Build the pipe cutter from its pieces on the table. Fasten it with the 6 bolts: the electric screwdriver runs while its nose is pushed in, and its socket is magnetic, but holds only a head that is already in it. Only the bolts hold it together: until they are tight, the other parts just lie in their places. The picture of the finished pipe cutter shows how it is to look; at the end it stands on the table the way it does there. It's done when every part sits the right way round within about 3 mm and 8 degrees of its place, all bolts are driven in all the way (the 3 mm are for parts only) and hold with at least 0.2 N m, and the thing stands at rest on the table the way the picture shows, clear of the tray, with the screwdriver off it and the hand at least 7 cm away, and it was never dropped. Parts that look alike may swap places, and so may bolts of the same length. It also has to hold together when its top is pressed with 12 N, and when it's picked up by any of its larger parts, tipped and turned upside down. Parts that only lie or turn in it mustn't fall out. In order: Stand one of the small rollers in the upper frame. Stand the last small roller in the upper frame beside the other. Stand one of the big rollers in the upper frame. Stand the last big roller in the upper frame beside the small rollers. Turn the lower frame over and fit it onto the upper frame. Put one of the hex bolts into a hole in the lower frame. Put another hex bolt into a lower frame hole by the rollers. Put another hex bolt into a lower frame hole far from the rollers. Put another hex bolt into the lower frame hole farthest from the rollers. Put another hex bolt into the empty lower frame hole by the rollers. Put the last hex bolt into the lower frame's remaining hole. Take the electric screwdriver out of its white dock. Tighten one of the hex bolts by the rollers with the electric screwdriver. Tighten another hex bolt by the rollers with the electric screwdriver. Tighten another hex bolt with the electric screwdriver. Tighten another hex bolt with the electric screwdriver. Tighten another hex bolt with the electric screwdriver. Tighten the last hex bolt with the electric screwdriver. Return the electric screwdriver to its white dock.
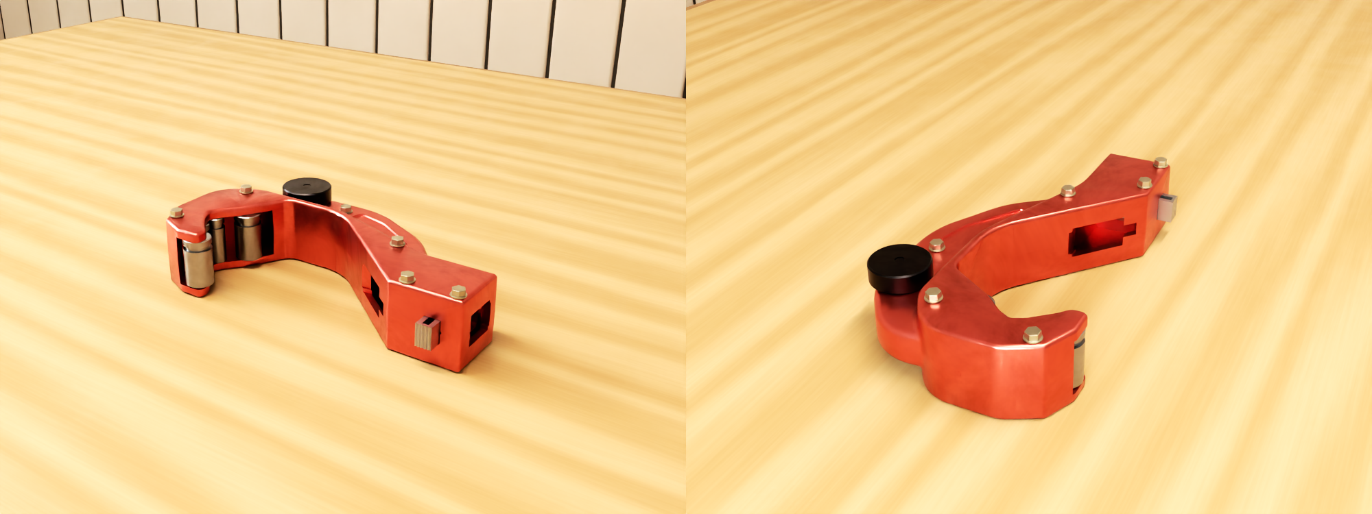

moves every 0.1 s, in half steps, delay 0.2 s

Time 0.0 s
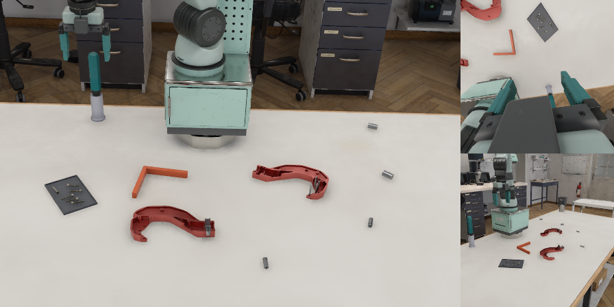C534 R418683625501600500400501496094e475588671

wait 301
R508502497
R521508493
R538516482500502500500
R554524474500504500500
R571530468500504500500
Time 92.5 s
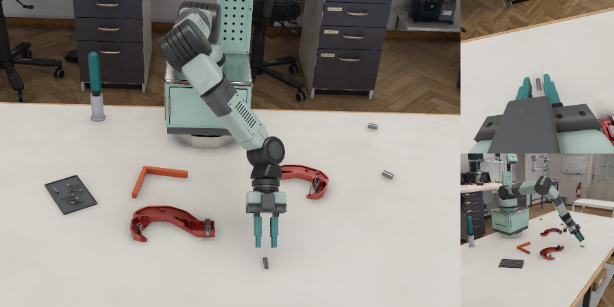C534 R538761535505571430400500493027e484657594

hold
hold
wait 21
R499504498498500501500
R501510497
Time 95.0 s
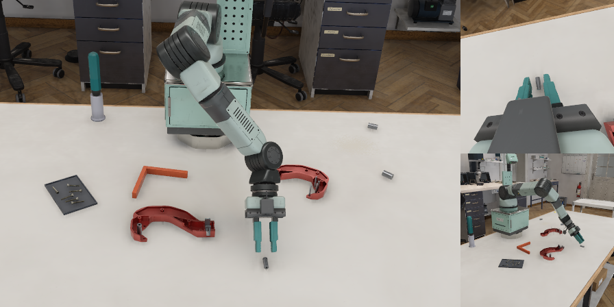C534 R538763535505571430400501493027e483661593

R504512499
R504512499
R501510497
R500510500
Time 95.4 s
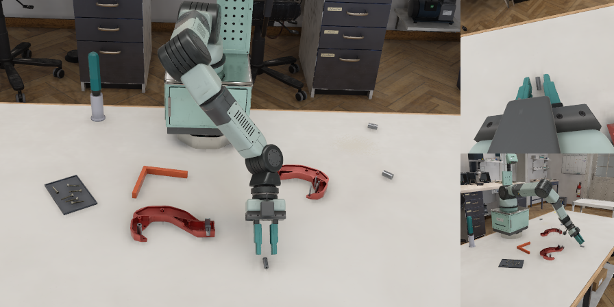C534 R539765534505571430400500493027e484662592

R500510500
R500512500
R500512500
R500510500
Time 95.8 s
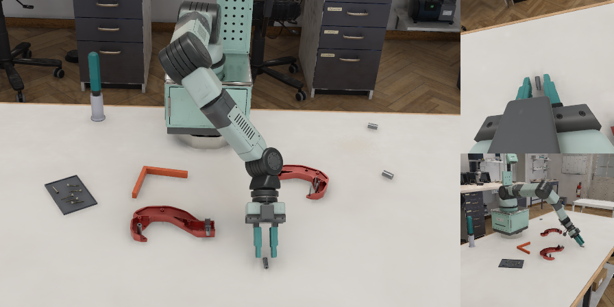C534 R539767534505571430400500493027e484664592

R498510501
R498510501
hold
hold
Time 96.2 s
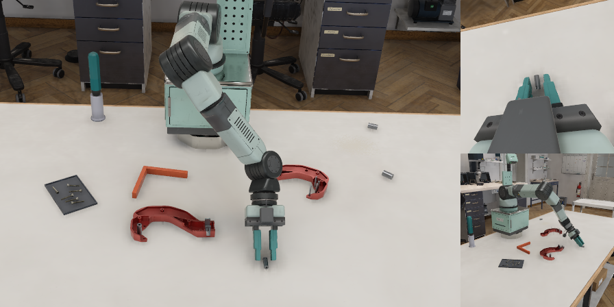C534 R538770534505571430400500493027e485666592

R500500500500500500495
hold
R500500500500500500495
hold
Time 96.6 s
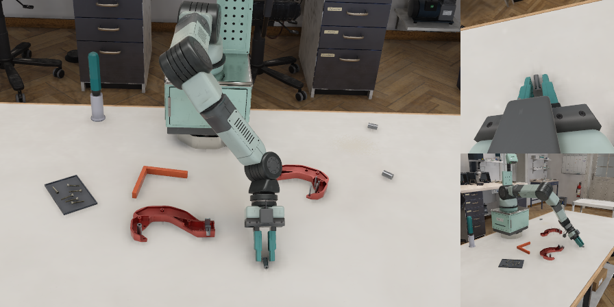C534 R538770534505571430400500493022e485667592

R500500500500500500495
hold
R500500500500500500496
hold
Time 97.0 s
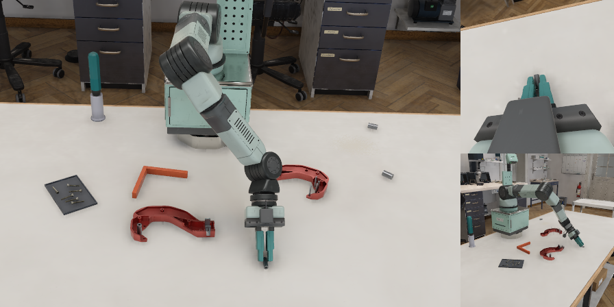C534 R538770534505571430400500493012e485667592

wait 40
R500496500
R500486500
R499472498e492480503
R499456498
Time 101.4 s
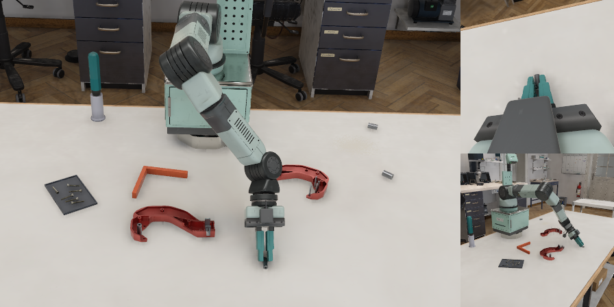C534 R538770534505571430400500493012e485667592

R496444499503496501500
R487436505507486502500
R476436509514474503500e458420526
R462450514521462505500
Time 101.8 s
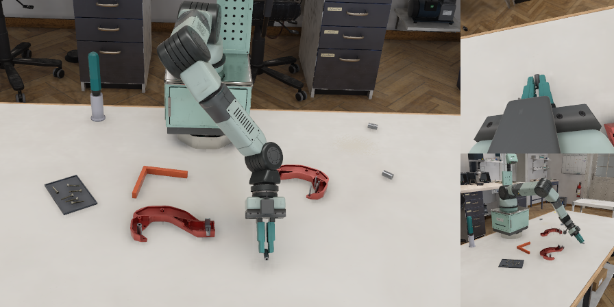C534 R538761534506571430400500492012e483659593

R455466516525456506500
R459480515524458508500
R464486511520462510500
R470488511518466508500
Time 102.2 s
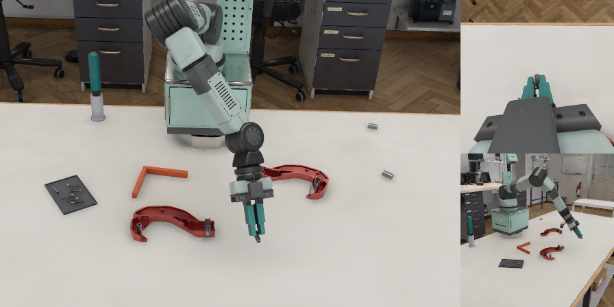C534 R531751537520580444406500467012e476641600

R470486511514468510500
R469484509514466510500
R466488512515464512500e562486514
R459490517517458517500
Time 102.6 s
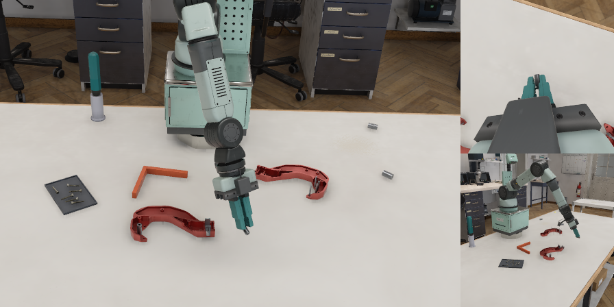C534 R524747539527588461418500443012e490629605

R450488520519452523500
R446490521518448527500
R444492520516446528500
R441494519513446529500
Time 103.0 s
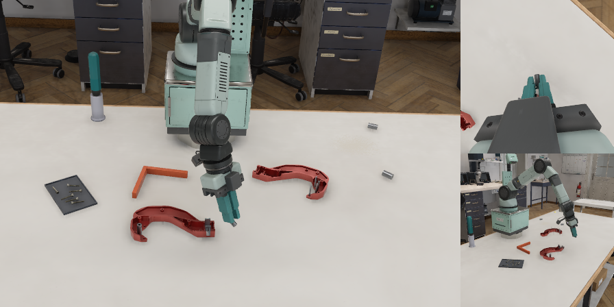C534 R515744543525595481440500420012e501627608

R443496518511446530500
R445498518506446530500
R445498518503446531500
R443498518501446532500
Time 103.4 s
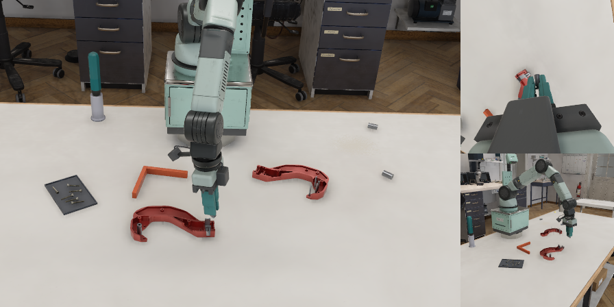C534 R503743547508600498477500403012e505628607

R443498518496446531500
R442502517494444530500
R445506513489446529500
R446510515487446530500
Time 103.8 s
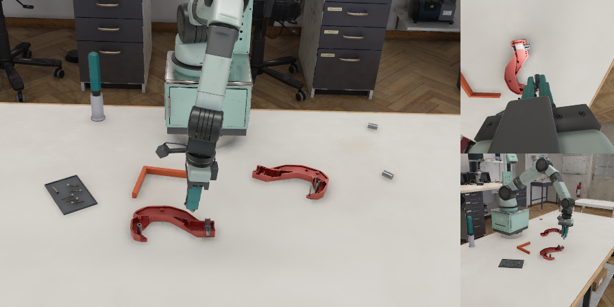C534 R490742551486599497518500402012e508626610

R447512517484446527500
R447514517482446526500
R449514516479446525500
R450514516476446521500
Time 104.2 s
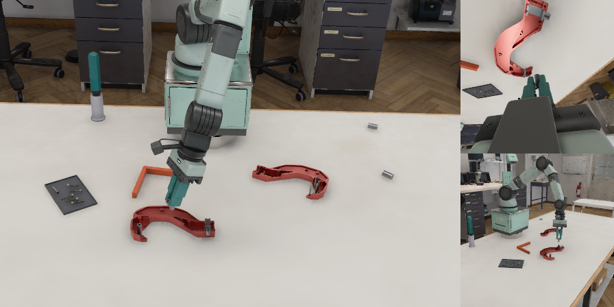C534 R478744555470593479556500417012e513624613

R449516516474446518500e519538481
R450522516476448515500
R453528512475454513500
R461538510479464507500
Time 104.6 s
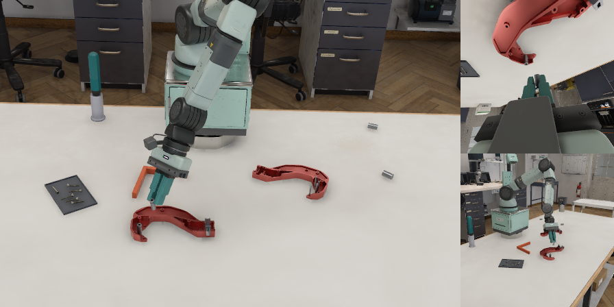C534 R468747558468584455582500442012e519629611

R473544508484474504500
R484540504492484501500
R496530499
R499518498
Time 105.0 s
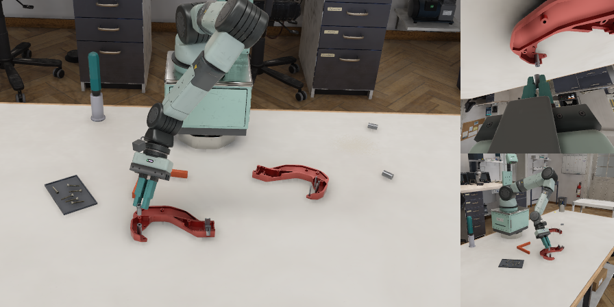C534 R458755561480572433596501472012e516645601

hold
hold
hold
hold
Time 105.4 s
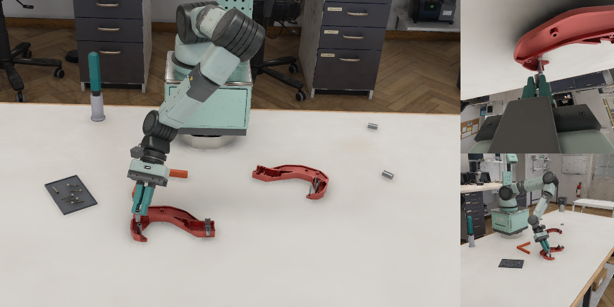C534 R458759561482571432597500474012e515651599

hold
R500500500498500501500
hold
hold
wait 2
